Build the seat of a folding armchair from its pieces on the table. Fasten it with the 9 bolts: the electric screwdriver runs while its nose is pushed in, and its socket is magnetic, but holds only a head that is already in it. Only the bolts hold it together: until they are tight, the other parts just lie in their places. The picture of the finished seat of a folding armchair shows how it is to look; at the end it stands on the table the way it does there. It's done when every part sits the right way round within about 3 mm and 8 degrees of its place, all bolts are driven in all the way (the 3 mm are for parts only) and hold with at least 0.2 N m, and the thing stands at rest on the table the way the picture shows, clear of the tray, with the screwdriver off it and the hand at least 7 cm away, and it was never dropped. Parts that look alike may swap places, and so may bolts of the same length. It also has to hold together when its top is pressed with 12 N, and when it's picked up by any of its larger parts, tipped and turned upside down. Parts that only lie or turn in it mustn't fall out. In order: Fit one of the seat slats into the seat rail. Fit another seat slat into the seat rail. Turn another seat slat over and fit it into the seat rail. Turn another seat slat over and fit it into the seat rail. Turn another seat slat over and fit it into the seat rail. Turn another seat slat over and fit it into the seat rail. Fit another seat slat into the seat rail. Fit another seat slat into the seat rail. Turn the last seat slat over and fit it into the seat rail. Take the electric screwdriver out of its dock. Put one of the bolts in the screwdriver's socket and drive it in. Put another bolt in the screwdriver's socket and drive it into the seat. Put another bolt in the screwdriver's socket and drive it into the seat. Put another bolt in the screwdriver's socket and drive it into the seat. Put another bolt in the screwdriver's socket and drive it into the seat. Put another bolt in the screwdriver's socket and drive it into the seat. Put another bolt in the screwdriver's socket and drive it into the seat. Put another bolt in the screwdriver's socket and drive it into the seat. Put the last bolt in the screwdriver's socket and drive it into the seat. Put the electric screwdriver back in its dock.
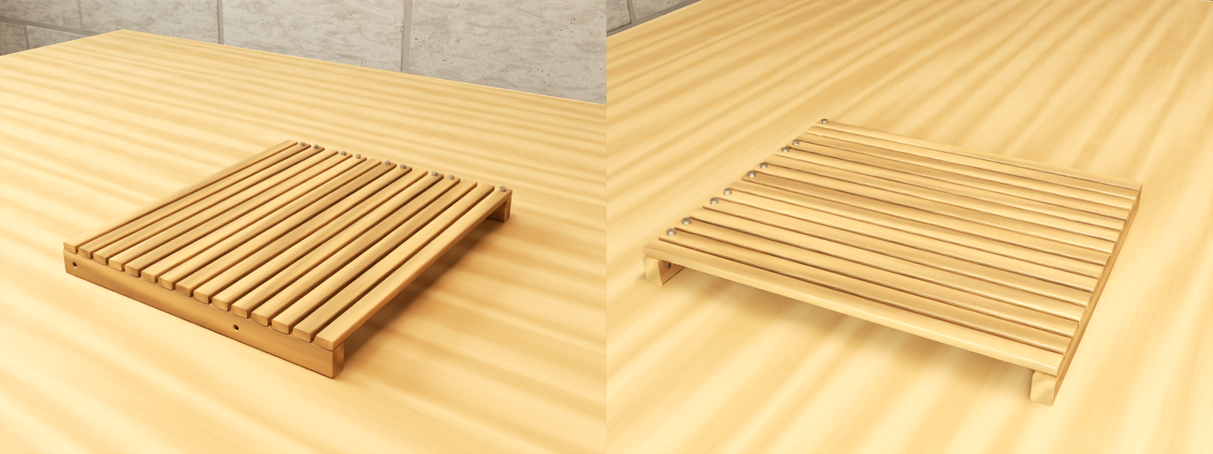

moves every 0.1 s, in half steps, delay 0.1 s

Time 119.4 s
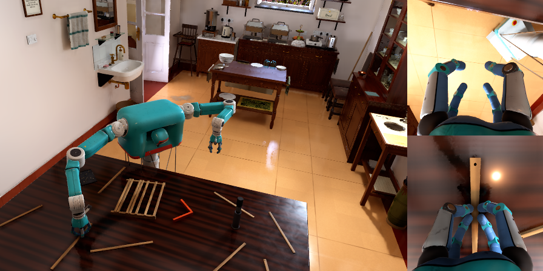C529 R365823543501600499547499412015t500487621i515500622m500515622r484500622e342750610 L542784711500600500422500437050t500532623i531500623m500469623r469500623e566730779

hold
hold
hold
hold
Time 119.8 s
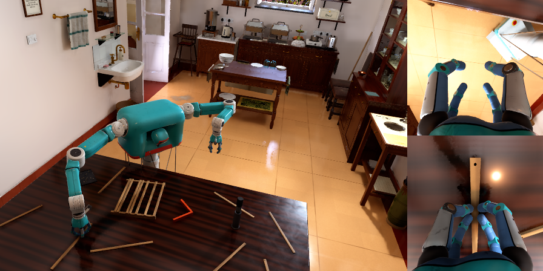C529 R365823543501600499547499412015t500487621i515500622m500515622r484500622e342750610 L542784711500600500422500437050t500532623i531500623m500469623r469500623e566730779

hold
hold
hold
hold
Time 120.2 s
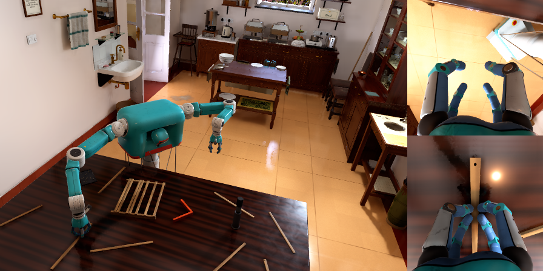C529 R365823543501600499547499412015t500487621i515500622m500515622r484500622e342750610 L542784711500600500422500437050t500532623i531500623m500469623r469500623e566730779

Re497544511
hold
hold
hold
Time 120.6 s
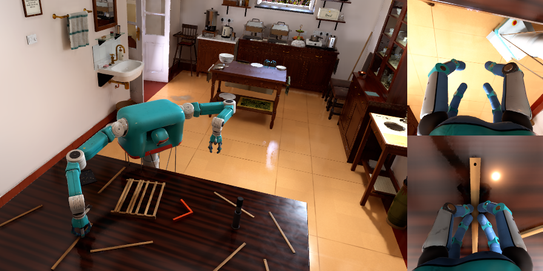C529 R365823543502600499547499412014t500487621i515500622m500515622r484500622e342755611 L542784711500600500422500437050t500532623i531500623m500469623r469500623e566730779

hold
hold
hold
hold
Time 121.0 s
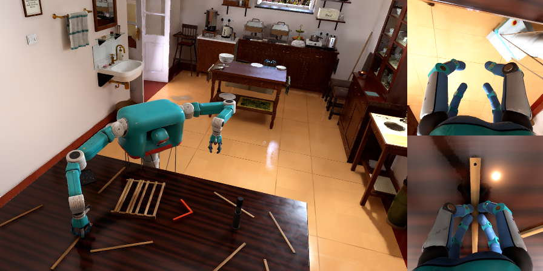C529 R365823543501600499547499412014t500487621i515500622m500515622r484500622e342755612 L542784711500600500422500437050t500532623i531500623m500469623r469500623e566730779

hold
hold
hold
hold
